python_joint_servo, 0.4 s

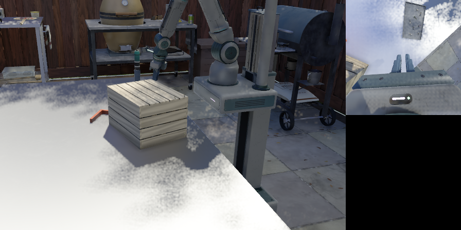R joints -3 20 -27 140 -26 12 -139, 373 -180 145, 8 -29 -95, -62 -76 18, 11. Torso joints 528. Base. Camera 855 1555 662, -30 -88 -37, -95 31 2
arm.servo_j([-0.053, 0.344, -0.464, 2.452, -0.456, 0.213, -2.429])
arm.gripper.move(0.011)
torso.move(0.528)
base.move(0.000, 0.000, 0.000)

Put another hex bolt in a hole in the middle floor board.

arm.servo_j([0.535, 0.469, -0.062, 2.333, -0.364, 0.220, -2.833])
